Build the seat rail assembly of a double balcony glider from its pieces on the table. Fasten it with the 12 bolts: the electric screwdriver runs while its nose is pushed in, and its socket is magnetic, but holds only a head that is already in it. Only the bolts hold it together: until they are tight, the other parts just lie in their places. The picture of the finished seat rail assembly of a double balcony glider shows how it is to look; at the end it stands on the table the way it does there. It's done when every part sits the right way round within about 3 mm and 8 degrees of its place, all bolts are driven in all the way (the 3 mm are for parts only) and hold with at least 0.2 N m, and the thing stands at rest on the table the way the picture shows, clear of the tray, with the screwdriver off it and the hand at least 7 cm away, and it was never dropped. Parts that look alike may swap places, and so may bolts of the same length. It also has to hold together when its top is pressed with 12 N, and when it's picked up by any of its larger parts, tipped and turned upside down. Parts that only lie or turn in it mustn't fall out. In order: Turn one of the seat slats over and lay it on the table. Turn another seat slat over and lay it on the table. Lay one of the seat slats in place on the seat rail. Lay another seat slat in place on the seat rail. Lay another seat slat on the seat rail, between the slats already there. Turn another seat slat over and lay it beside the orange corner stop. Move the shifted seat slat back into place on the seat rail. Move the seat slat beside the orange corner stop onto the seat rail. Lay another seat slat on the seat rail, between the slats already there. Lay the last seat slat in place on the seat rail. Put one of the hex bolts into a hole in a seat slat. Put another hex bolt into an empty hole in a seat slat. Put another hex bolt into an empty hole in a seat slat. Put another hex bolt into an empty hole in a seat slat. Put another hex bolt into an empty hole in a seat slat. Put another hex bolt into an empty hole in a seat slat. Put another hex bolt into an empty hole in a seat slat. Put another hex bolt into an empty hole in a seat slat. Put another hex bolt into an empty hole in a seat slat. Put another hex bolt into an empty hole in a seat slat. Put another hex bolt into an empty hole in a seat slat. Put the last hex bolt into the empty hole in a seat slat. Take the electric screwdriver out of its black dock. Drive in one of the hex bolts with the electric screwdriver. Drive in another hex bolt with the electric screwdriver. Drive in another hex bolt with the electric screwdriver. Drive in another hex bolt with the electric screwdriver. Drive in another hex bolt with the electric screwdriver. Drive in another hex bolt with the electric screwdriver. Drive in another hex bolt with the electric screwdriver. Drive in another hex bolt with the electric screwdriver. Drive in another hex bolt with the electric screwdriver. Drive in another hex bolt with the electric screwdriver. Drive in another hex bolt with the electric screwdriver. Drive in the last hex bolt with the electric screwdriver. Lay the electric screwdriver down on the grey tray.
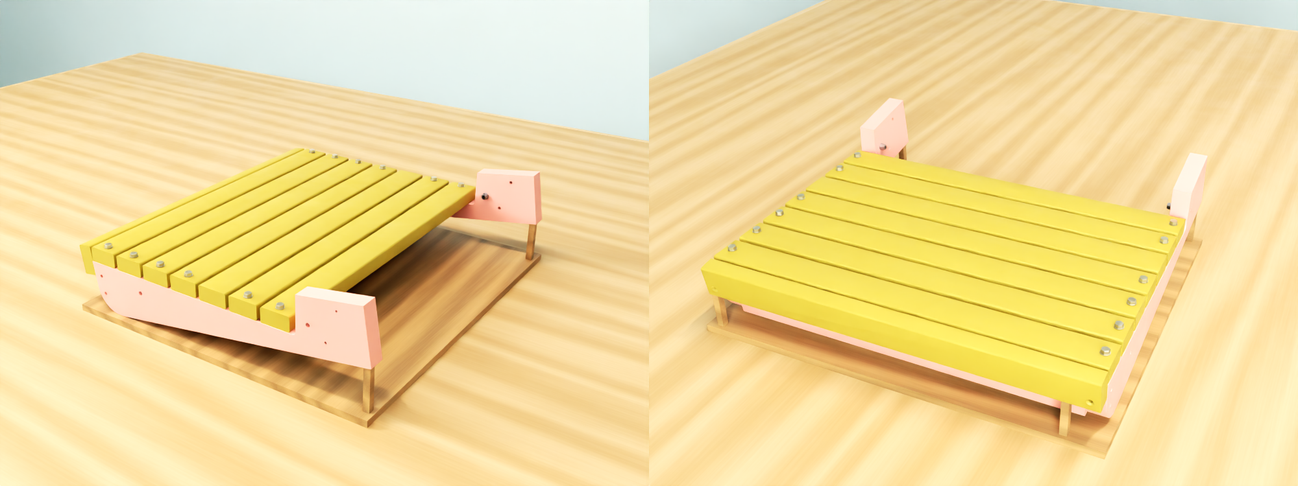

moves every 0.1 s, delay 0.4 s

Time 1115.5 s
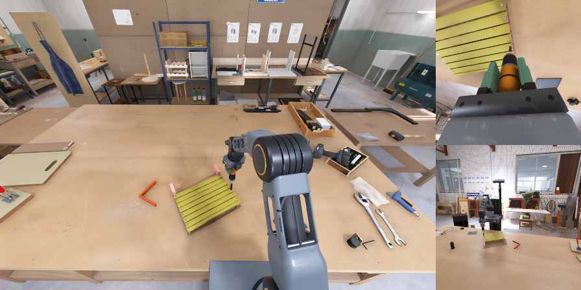C540 R521659387493599515589499546034e537561311

hold
hold
hold
R500498500
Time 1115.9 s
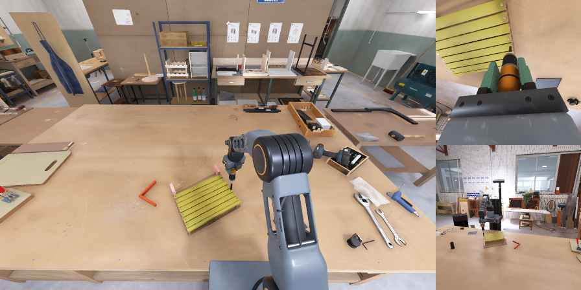C540 R521659387493599515589499546034e537561311

R500497500
R501497500
R501498499
R501499499
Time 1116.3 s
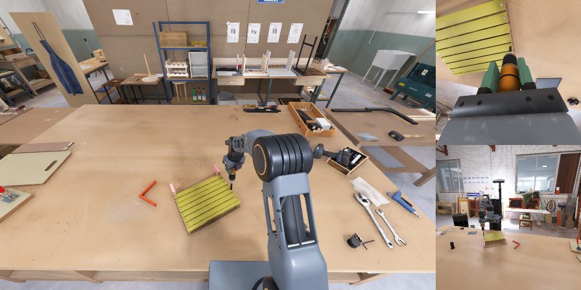C540 R521659387493599515589499546034e537561311

hold
hold
hold
hold
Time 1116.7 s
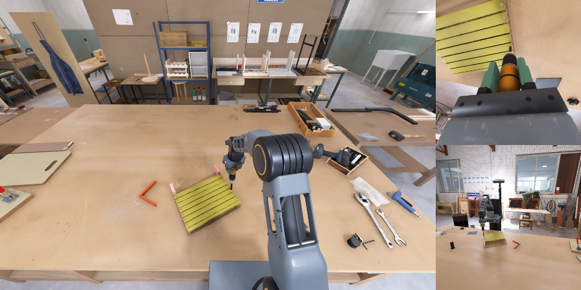C540 R522659386493599515589499546034e537561310

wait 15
R500498499
R501498499
R501498499
R501499499
hold
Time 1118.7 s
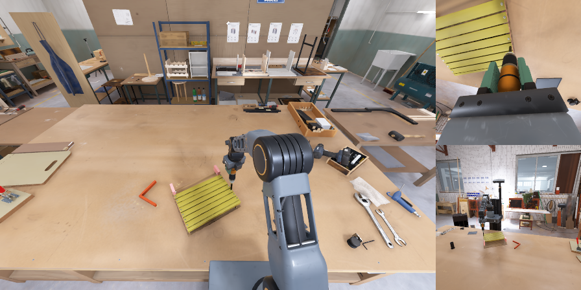C540 R522659386493599516589499546034e537561310

hold
hold
hold
hold
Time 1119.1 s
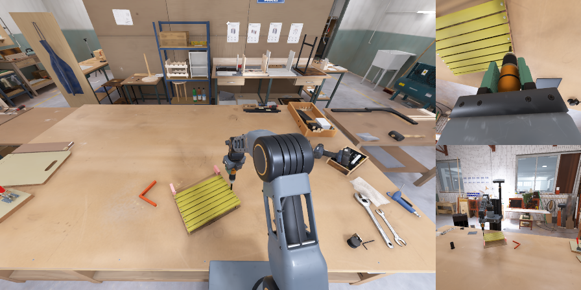C540 R522659386493598516589499546034e537561310

hold
hold
hold
hold
